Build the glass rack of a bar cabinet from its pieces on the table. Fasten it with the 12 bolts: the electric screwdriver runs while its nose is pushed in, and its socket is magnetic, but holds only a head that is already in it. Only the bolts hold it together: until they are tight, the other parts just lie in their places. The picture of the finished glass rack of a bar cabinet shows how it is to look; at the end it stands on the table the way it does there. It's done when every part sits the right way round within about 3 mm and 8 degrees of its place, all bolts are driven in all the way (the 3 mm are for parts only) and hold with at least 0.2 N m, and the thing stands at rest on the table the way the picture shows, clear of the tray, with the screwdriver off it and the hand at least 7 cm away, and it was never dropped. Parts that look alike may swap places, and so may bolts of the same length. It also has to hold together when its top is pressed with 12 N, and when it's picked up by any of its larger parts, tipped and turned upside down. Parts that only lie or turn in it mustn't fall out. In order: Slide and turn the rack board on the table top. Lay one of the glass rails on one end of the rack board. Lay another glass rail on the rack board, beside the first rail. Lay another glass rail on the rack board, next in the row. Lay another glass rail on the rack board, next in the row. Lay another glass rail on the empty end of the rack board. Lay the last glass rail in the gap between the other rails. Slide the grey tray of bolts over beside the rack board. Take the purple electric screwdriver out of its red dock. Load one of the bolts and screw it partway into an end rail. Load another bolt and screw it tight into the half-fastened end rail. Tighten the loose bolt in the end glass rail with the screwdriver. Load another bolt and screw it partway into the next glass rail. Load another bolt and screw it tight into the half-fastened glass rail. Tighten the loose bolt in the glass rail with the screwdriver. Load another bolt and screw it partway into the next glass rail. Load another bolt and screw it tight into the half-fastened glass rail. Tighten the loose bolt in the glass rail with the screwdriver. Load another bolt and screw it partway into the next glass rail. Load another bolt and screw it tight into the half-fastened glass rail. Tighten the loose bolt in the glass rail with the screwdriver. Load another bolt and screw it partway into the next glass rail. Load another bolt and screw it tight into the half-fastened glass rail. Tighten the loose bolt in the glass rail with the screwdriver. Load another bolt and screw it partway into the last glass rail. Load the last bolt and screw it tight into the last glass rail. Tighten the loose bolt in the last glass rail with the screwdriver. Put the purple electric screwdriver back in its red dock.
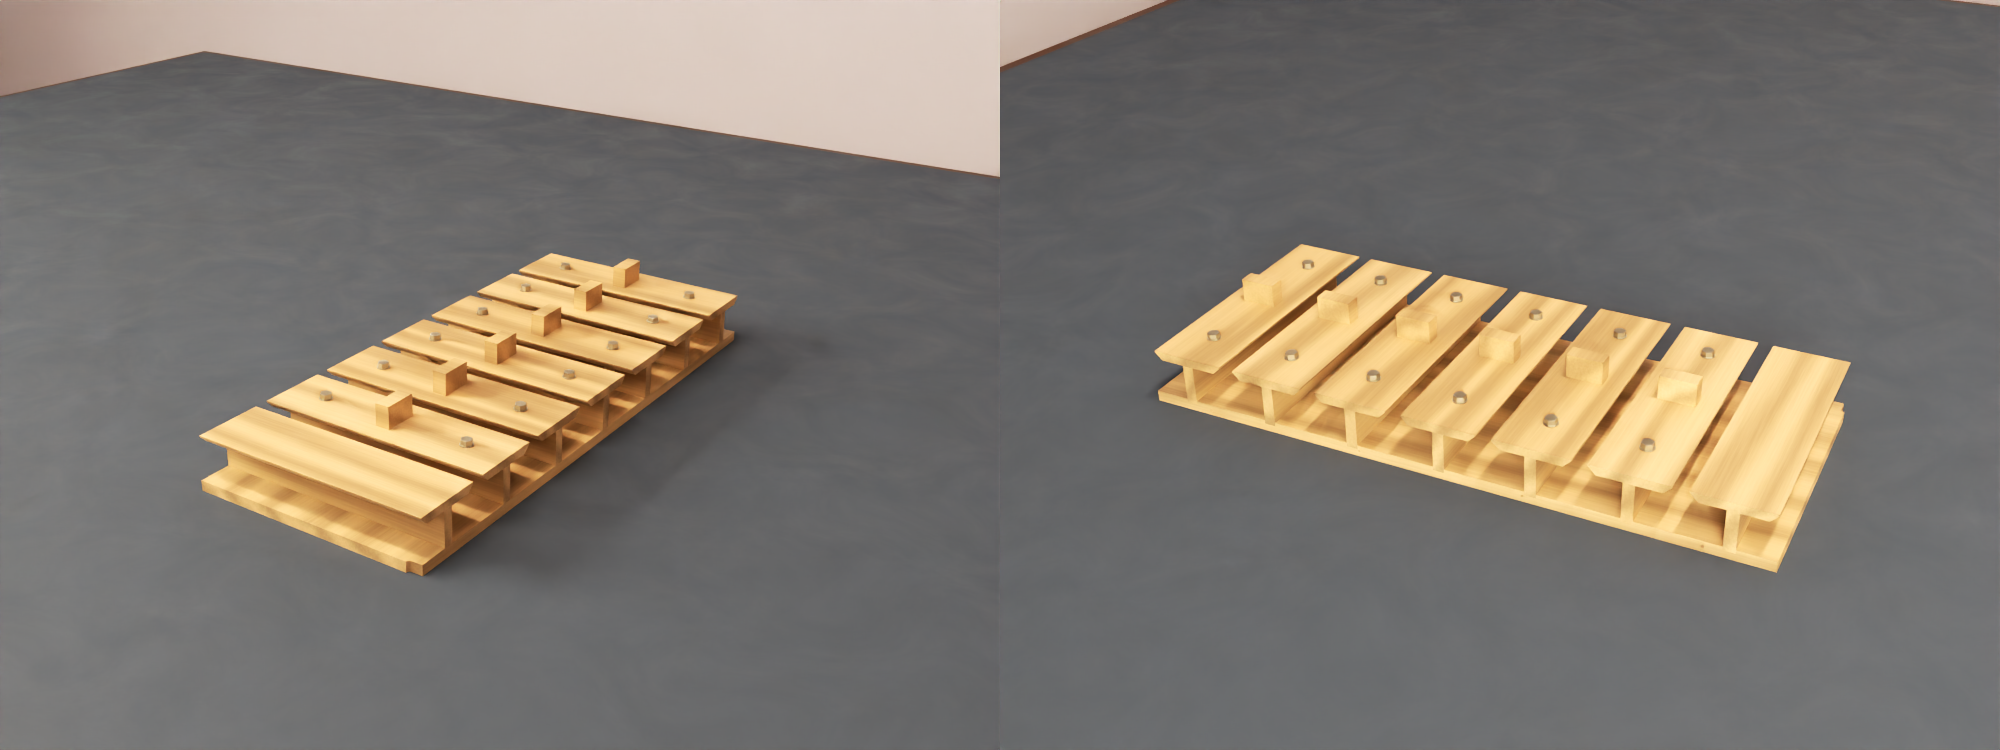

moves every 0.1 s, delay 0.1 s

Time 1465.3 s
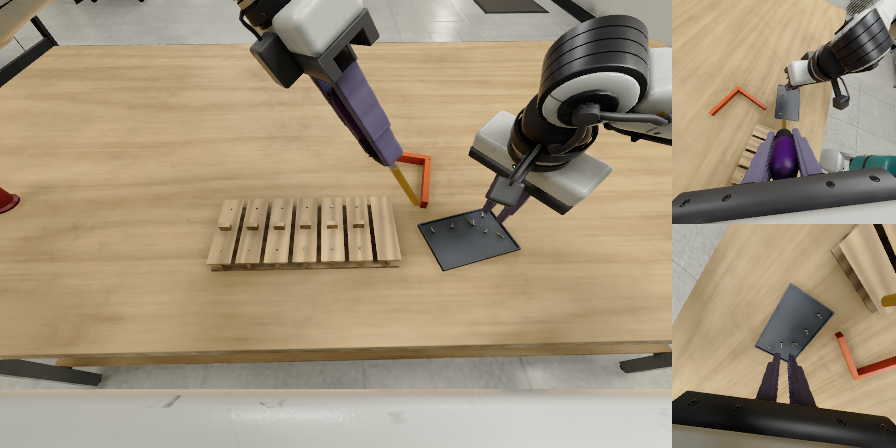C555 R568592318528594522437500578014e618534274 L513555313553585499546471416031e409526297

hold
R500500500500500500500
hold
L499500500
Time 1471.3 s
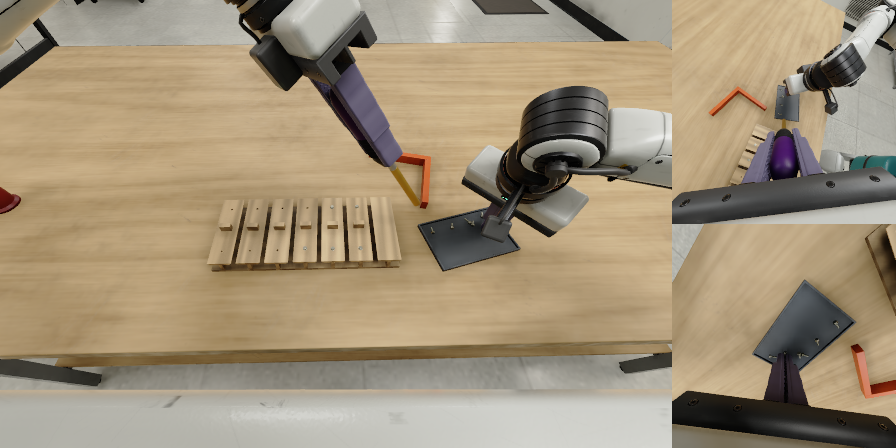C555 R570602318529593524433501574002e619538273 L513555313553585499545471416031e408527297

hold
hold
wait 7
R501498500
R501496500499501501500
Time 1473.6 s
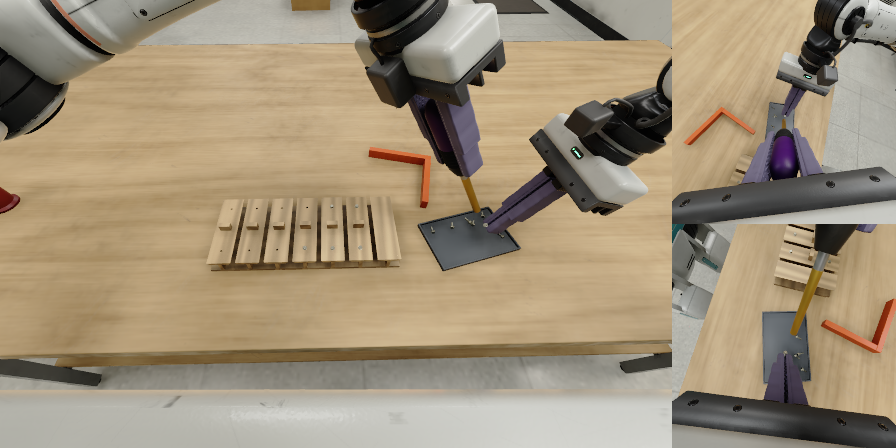C555 R565597312466594498494499600002e631541253 L539560314553585500545471416031e431525302

R499499499499503504500
L500500500
hold
hold
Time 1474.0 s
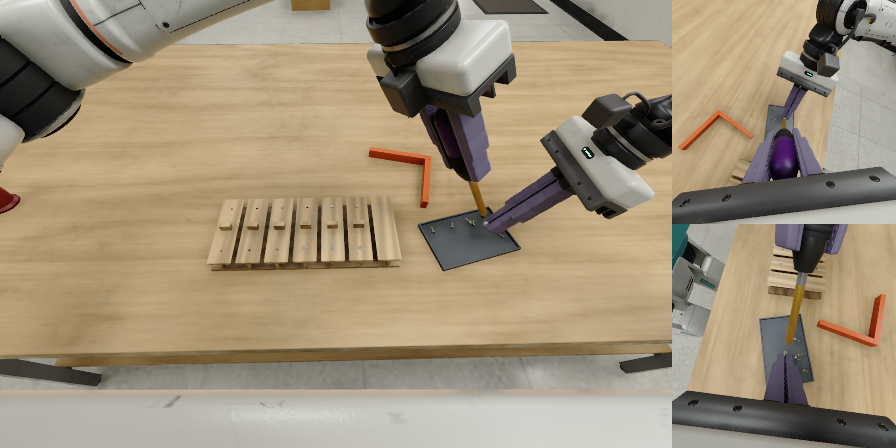C555 R564596312459591499501502600002e632541250 L542562314553585500545471416031e433526302

hold
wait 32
L501501499
L502504499
L504507499
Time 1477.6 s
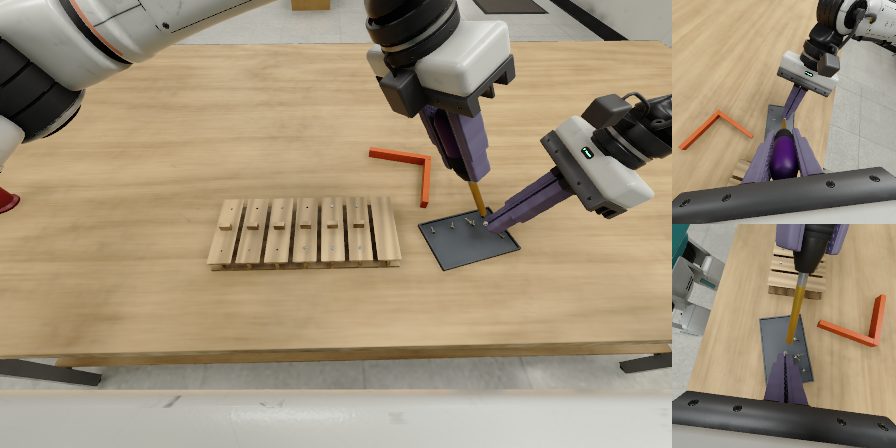C555 R564596312459591498500502600002e632541250 L542562314553585500545471416031e433526302

L506509498
L506510498
L505508500
R500499500 L503505500
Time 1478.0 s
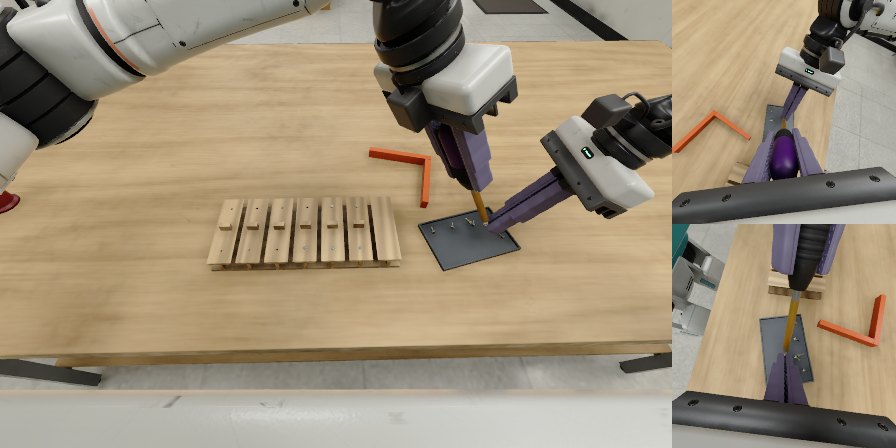C555 R564596312459591498500502600002e632541250 L544567313553585500545471416031e435529303

L502502500501501500500
L501501499505508500500
L500500500510516500500
L500500500513520500500
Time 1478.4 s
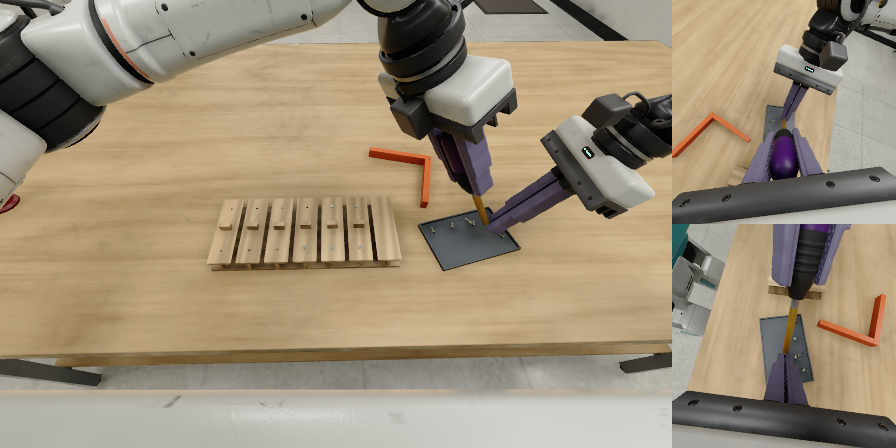C555 R564596312459591498501502600002e632541250 L545568313553585500538476411031e435529303

L500500500514520500500
L501500500514520500500
L500500500514521500500
L500500500514521500500
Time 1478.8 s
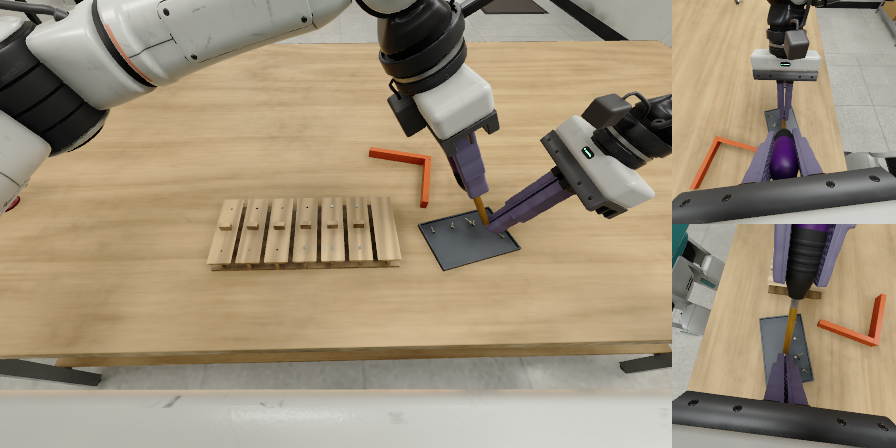C555 R564596312460591499501502600002e632541250 L545568313553585501512493401031e435530303

L500500500514520500500
L501500500514520500500
L501500500513520500500
L501500500513520500500
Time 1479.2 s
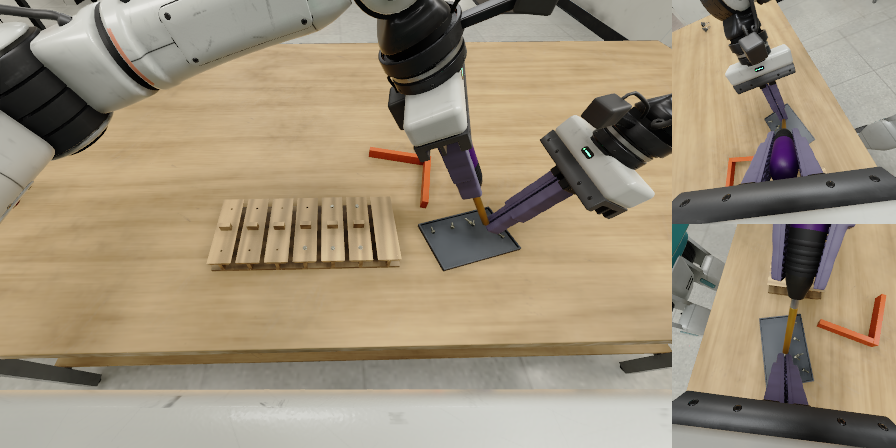C555 R564596312460591499501502600002e632541250 L545568313554584502481514403031e436531303

L500499500513520499500
R500500500 L500499500509513500500
L501500500503503500500
L501500500496493500500
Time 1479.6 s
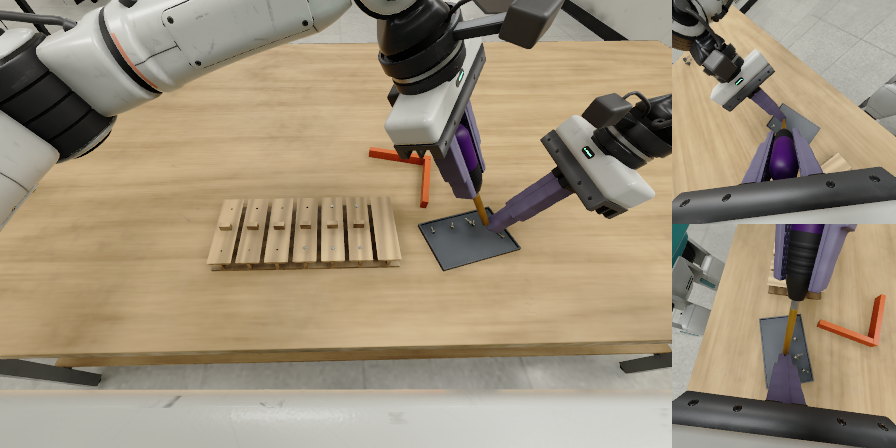C555 R564596312459591499501502600000e632541250 L545568313554584502456530415031e436532303

L500500500489484499500
L500499500486480499500
L500499500486479500500
L500499500486479500500
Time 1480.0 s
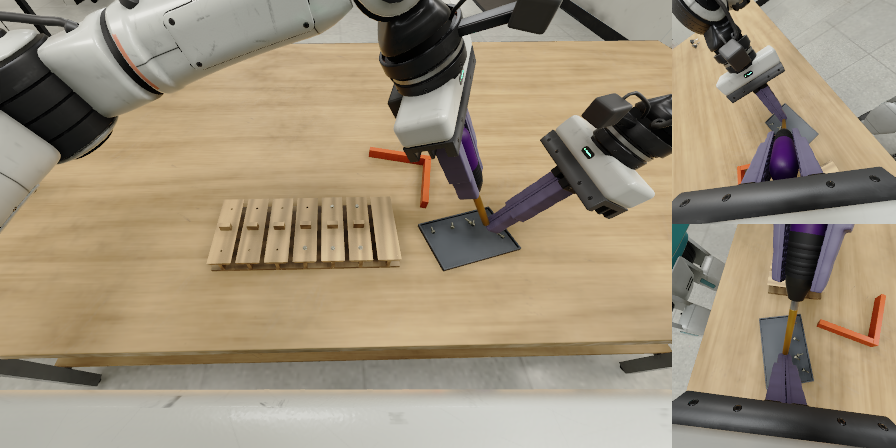C555 R564596312459591498501502600000e632541250 L545568313554584502474519405031e436532303

L500500500487479500500
L500500500487479500500
L500499500486479500500
L500499500486480500500
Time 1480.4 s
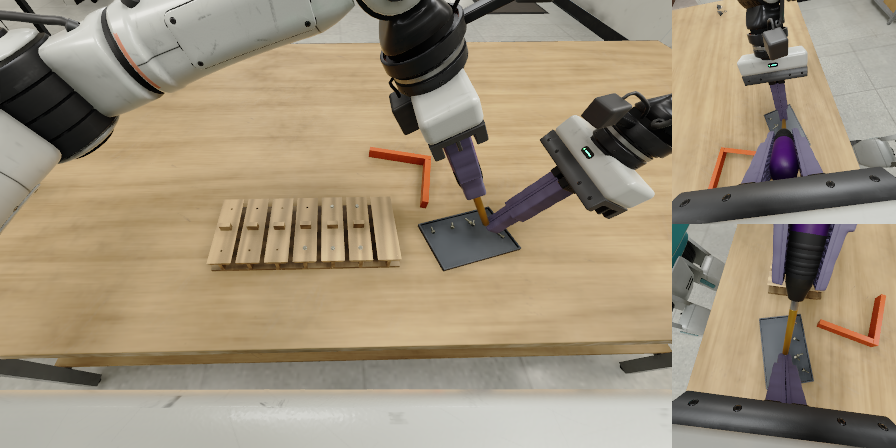C555 R564596312459591499500502600000e632541250 L545568313553585501505498400031e436532303

L500500500487480500500
L500500499487480500500
L500500499487480500500
L500500500491487500500
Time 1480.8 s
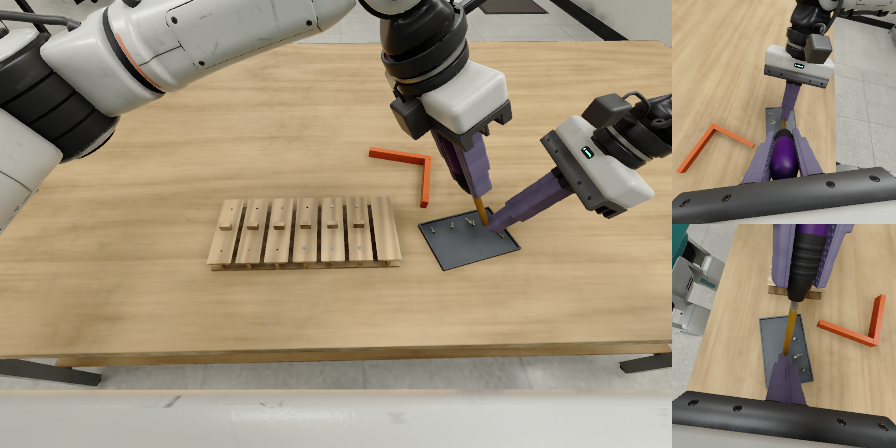C555 R564596312459591499500502600000e632541250 L545568313553585500535478409031e437532303

hold
hold
L500499499
Le521554496
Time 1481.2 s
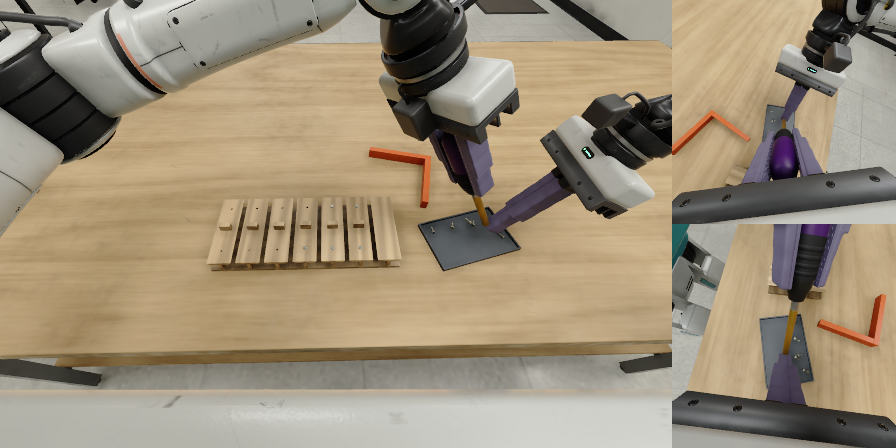C555 R564596312459591498500502600000e632541250 L545568313553585500546471416031e437532303

L500500500
L500501501
hold
hold
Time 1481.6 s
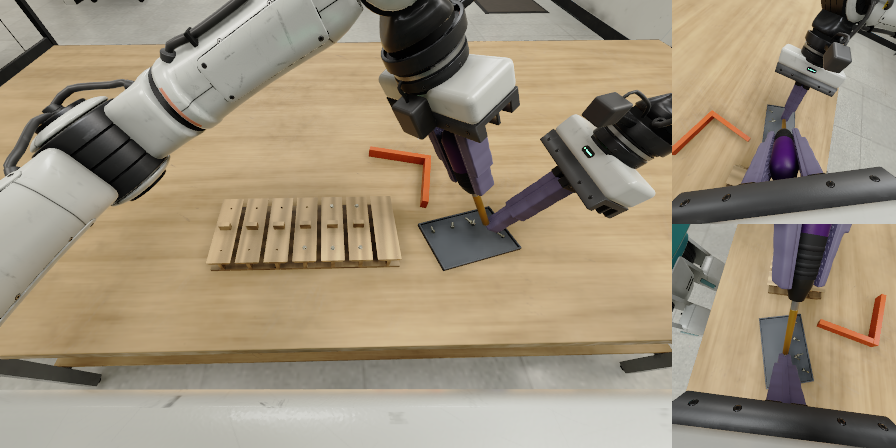C555 R564596312459591498500502600000e632541250 L545568313553585500545471416031e442545302

hold
hold
hold
hold
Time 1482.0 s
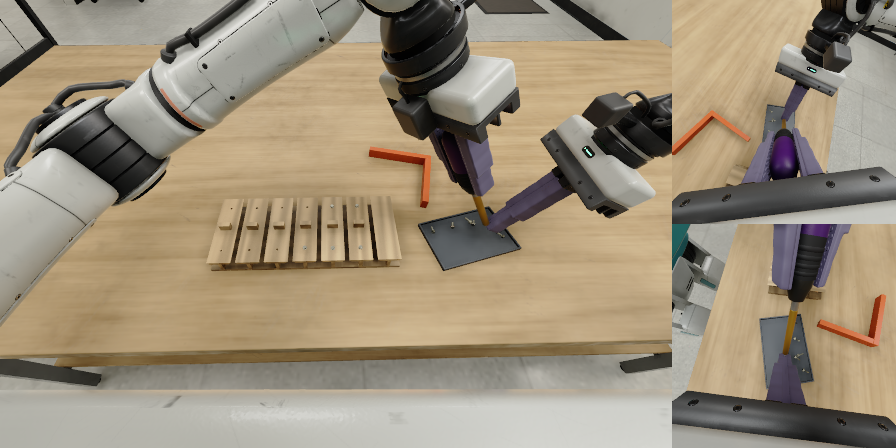C555 R564596312459591498500502600000e632541250 L545568313553585500546472416031e442545302

hold
R500500500500500500514
R500500500500500500511
hold
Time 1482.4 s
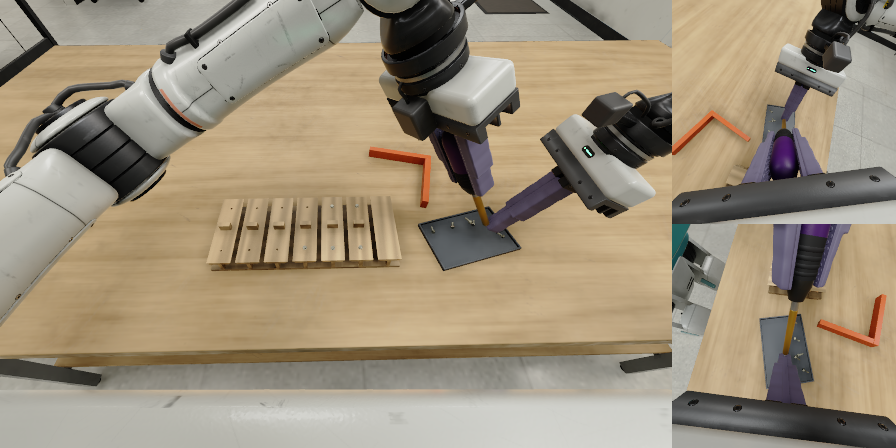C555 R564596312460591498500502600000e632541250 L545568313553585500546472416031e442545302

R500500500
hold
hold
hold
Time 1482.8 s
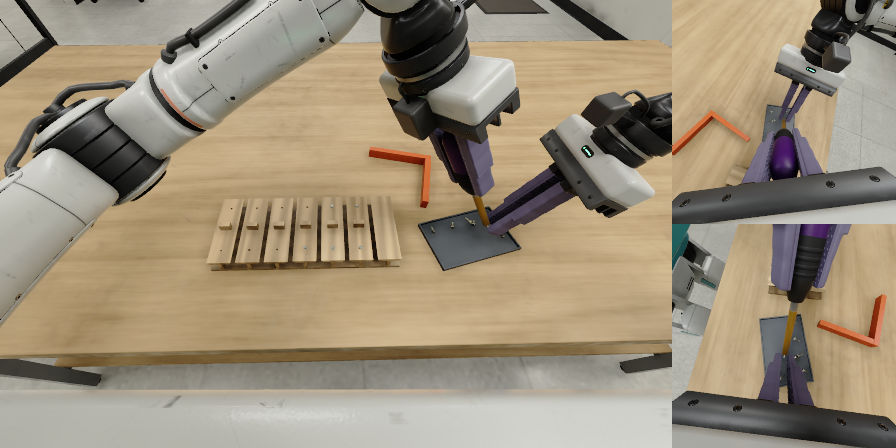C555 R564596312460591498500502600011e632541250 L545568313553585500545471416031e442545302

L498496500
L495492500
R499499500 L489486500
R498498500 L483481501501501501500
R493491500 L474480504502504504500
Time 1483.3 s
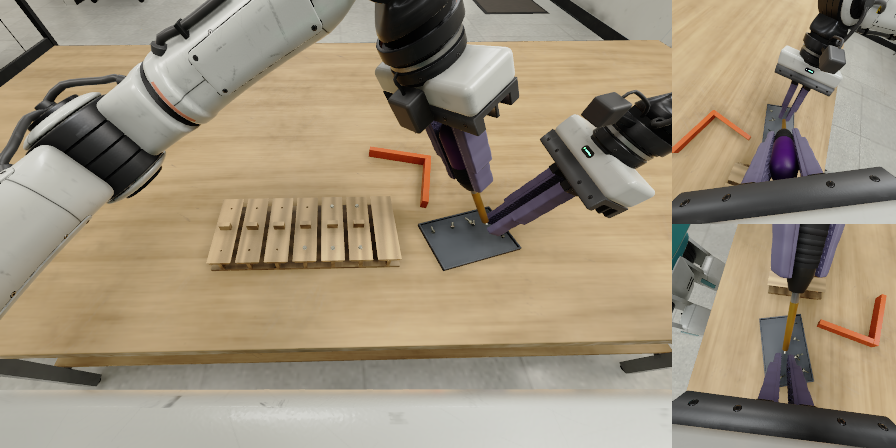C555 R564596312459591498500502600011e631541250 L543565313553585500545472416031e441544302

R486484500 L466483505503507508500
R475483500500500501500 L460488507504509511500
R464486499500500503500 L458492508505510512500
R456492499500500504500 L457494510506511513500
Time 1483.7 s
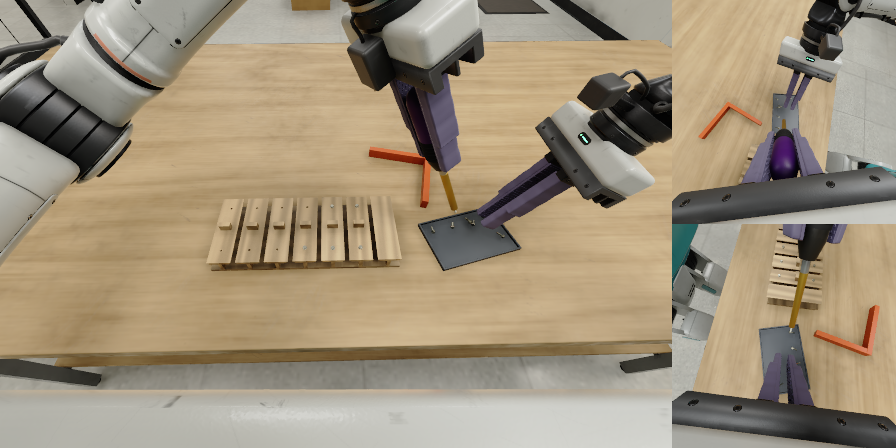C555 R558591312459591498500502600011e630541254 L529558315543590499540480410031e436537303

R451496499500500504500 L458495510505512514500
R449498499500500504500 L458496509504512514500
R449499499500500504500 L458497509503512514500
R449500499500500504500 L458497509503513514500
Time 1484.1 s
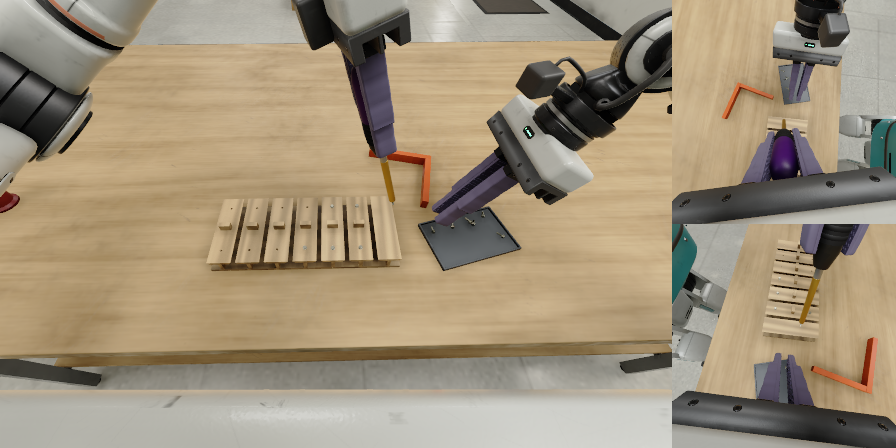C555 R534588312454589498500502600011e621544269 L508556320522597500524495403031e430529302

R449500499501500505500 L459497509502513514500
R450499498501500505500 L462500509502511512500
R450499498500500504500 L467504508502510510500
R453500499500500504500 L477509505501507508500
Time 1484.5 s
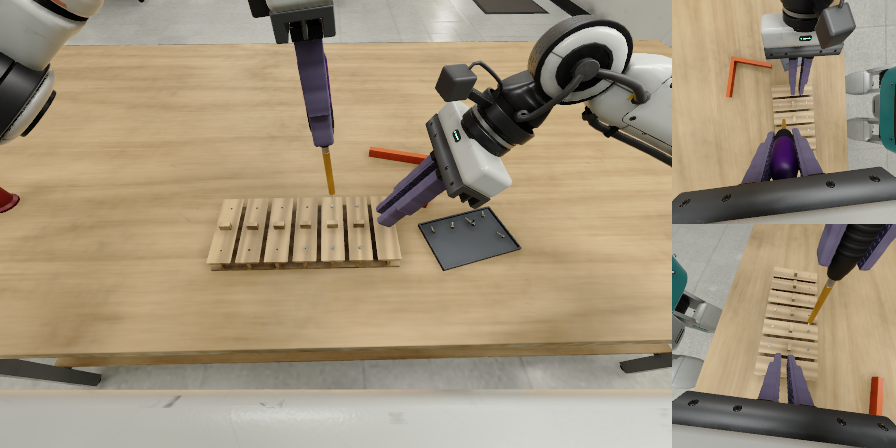C555 R515588311449586498500502600011e613547278 L493556323505600501508500400031e427525302

R460501499500500504500 L488513502500503504500
R473504500 L496513501500501502500
R484507500 L499510500
R494509500501501501500 L501505500
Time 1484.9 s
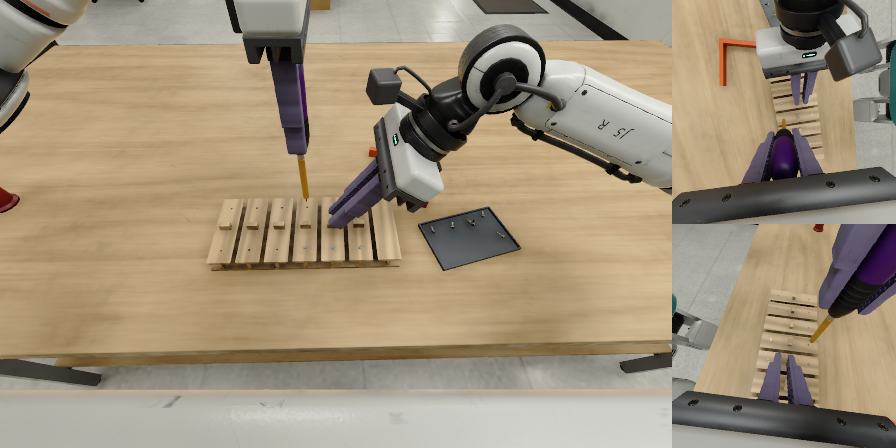C555 R497589311445584498500502600011e602550287 L486561325498600502501502400031e423525301

R499509500
R500507500500500501500
R500505500
hold
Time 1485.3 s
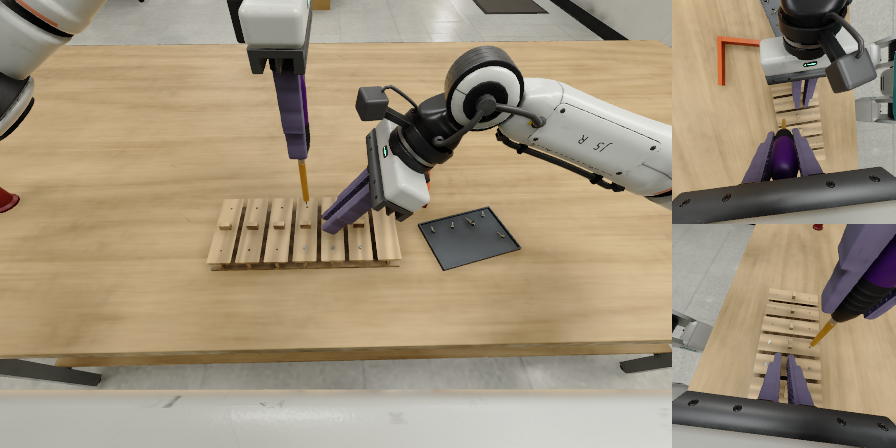C555 R496593311444583498500502600011e602552286 L486562325497600502501502400031e423526301

hold
hold
hold
Re491527496
hold
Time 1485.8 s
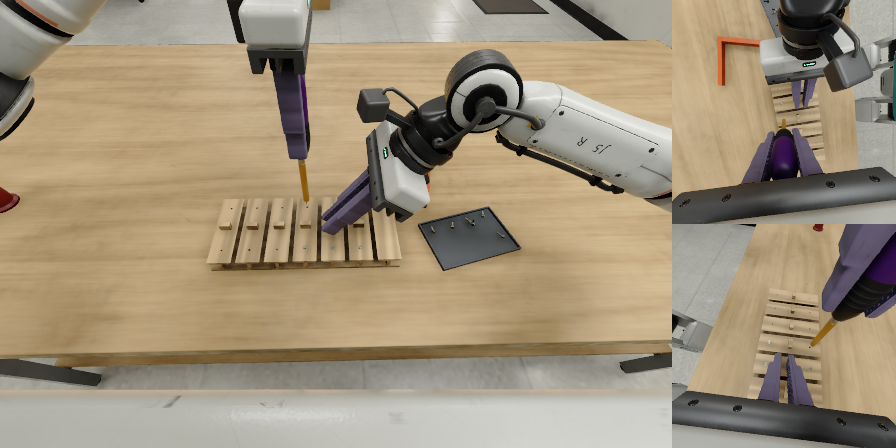C555 R496593311444583498500502600011e601557286 L486563325497600502501502400031e423526301

hold
hold
hold
hold
hold
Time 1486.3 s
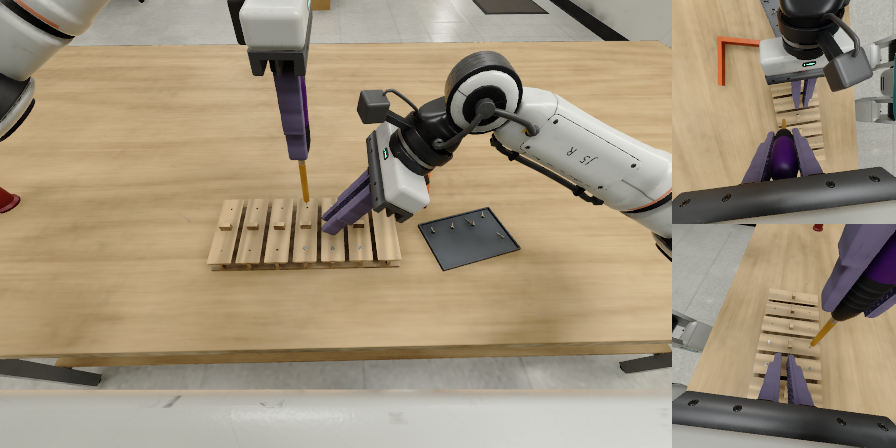C555 R496593311444583499500502600011e600559285 L486563325497600502501502400031e423526301

hold
hold
hold
hold
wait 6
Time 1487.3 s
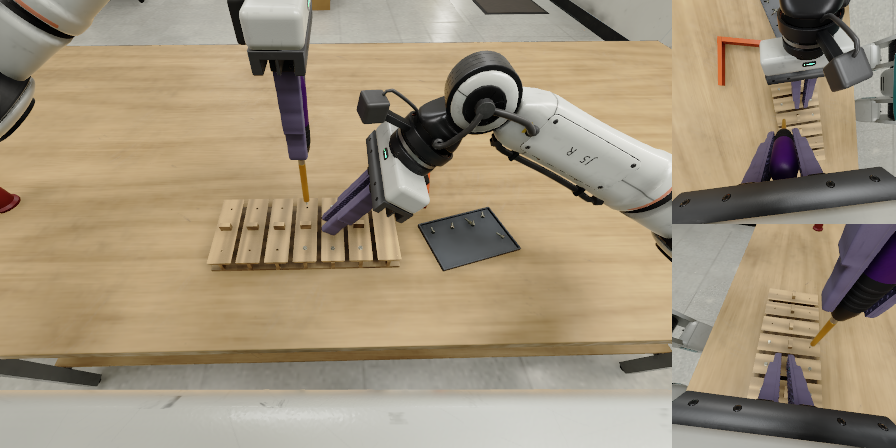C555 R496593311444583499500502600011e600559285 L486563325497600502501502400031e423526301

hold
hold
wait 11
L500500500
L500502500
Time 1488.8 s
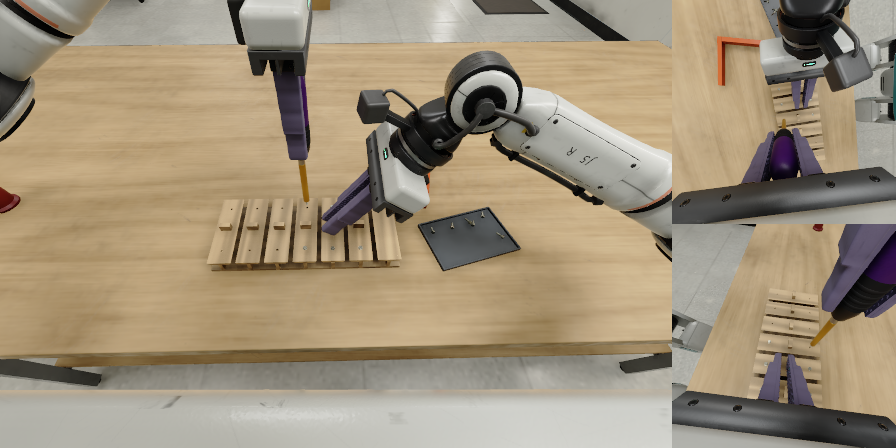C555 R496593311444583499500502600011e600559285 L486563325497600502501502400031e423526301

L499503500
L499503500
L500502500
L500502500
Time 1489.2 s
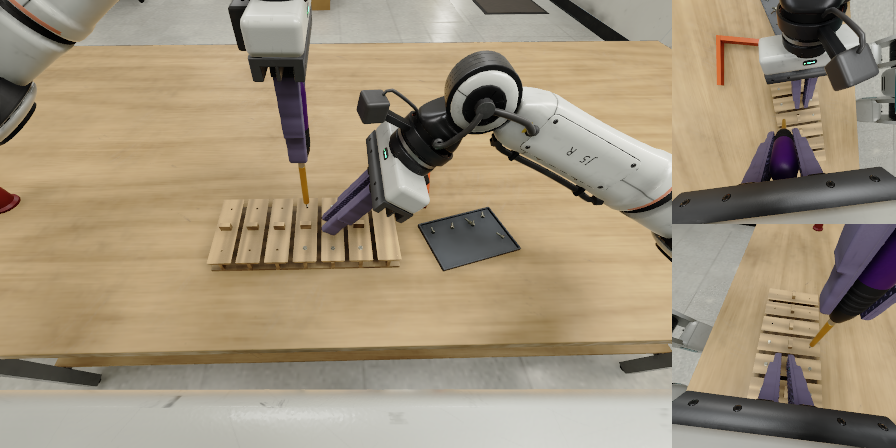C555 R496593311444583498500502600011e600559285 L486564325497600502501502400031e422527301

L500502500
L500502500
L500502500
hold
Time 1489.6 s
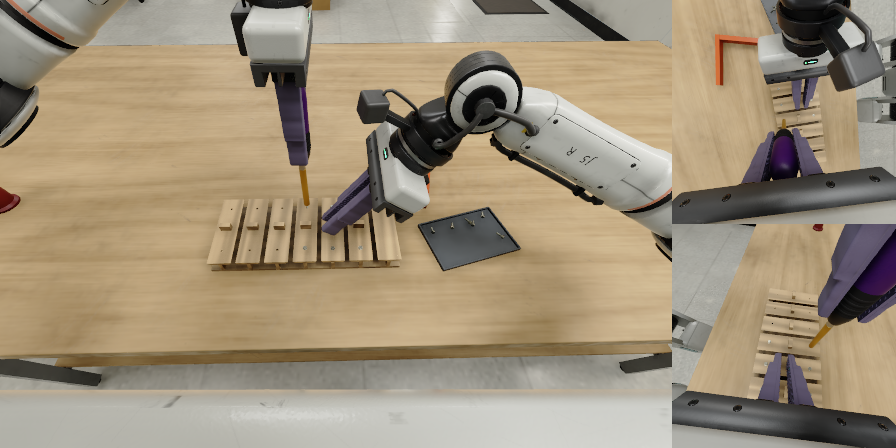C555 R496593311444583498500502600011e600559285 L486565325497600502501502400031e422528301

hold
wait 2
Le501504501
Re500500500
Le500501500
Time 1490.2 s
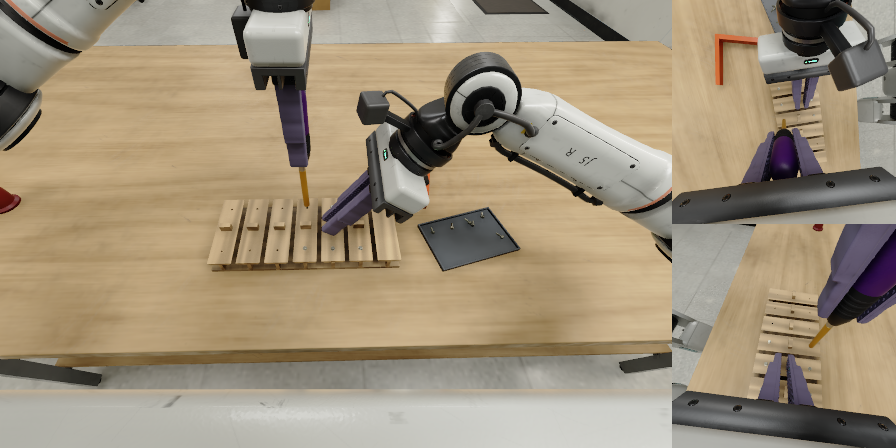C555 R496595311444583498500502600011e600561285 L486567325498600502501502400031e423532301

L500500500
hold
hold
hold
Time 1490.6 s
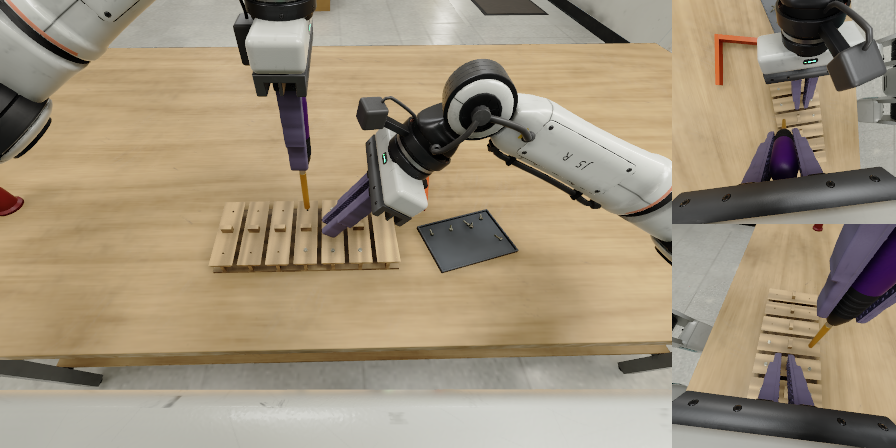C555 R496595311444583499500502600011e600560285 L486567325497600502501502400031e422531301

hold
hold
hold
hold
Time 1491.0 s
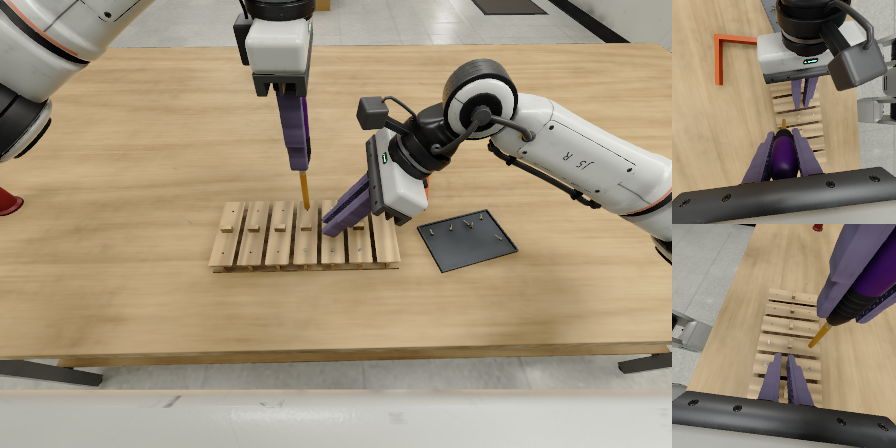C555 R496595311444583499500502600011e600560285 L486567325497600502501502400031e422531301

hold
hold
L500500500
L500501500
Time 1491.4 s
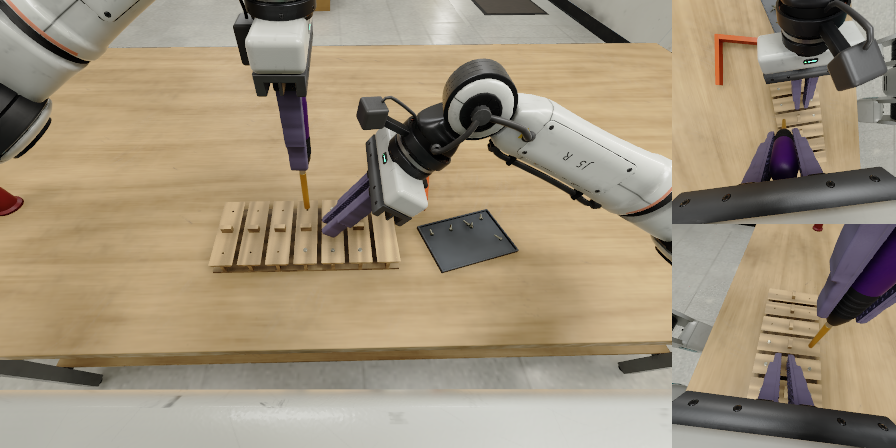C555 R496595311444583499500502600011e600560285 L486567325497600502501502400031e422531301

L500503500
L500504500
L500503500
L500504500
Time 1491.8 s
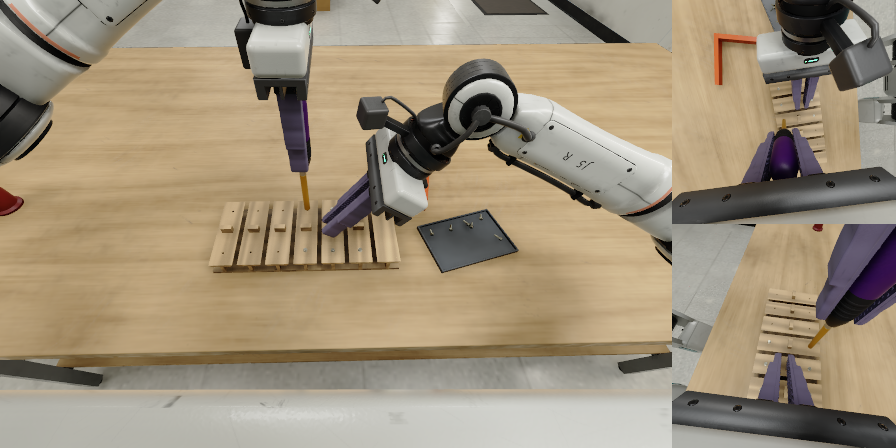C555 R496595311444583499500502600011e600560285 L486568325497600502501502400031e422532301

L500505500
hold
L500504500
hold
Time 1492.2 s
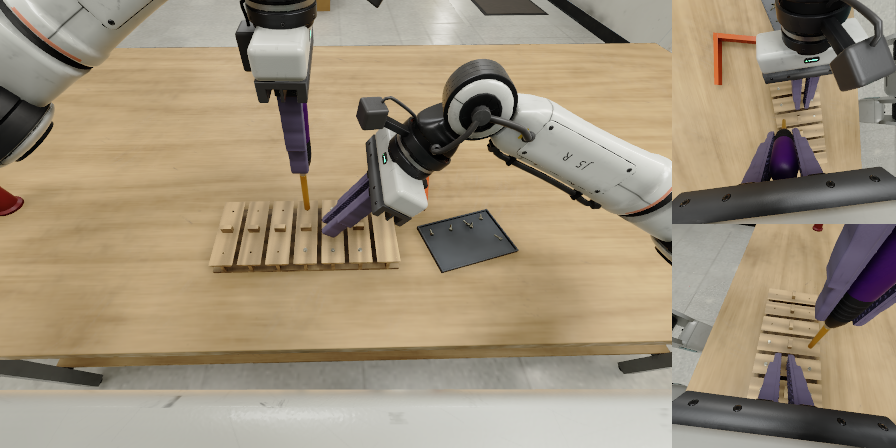C555 R496595311444583499500502600011e600560285 L486569325497600502501502400031e422532301

hold
hold
hold
hold
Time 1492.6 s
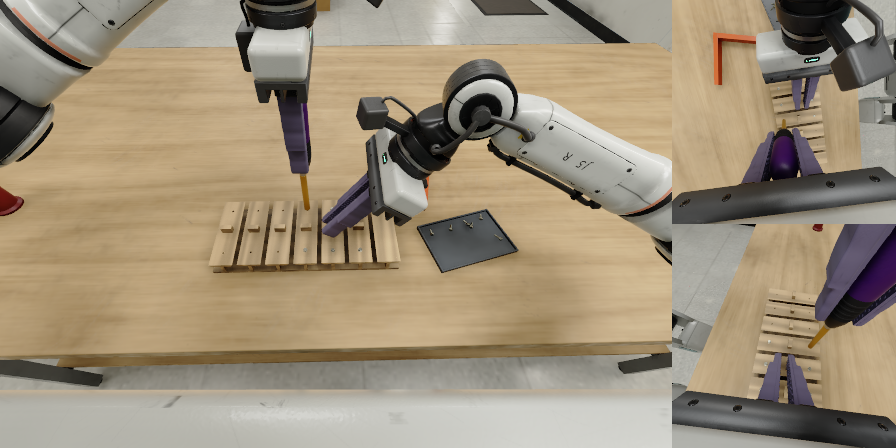C555 R496595311444583499500502600011e600560285 L486569325497600502501502400031e422532301

hold
hold
hold
hold
